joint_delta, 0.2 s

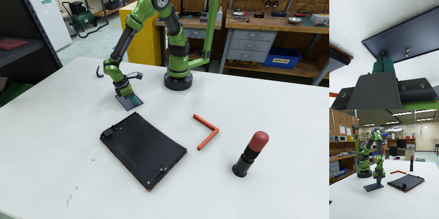R joints 53 34 -34 119 10 63 -26, 59 -295 19, 3 30 -95, -99 11 0, 7. Camera 678 -441 542, -65 33 -69, 47 88 -2

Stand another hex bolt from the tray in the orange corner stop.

R500500500498497504500499
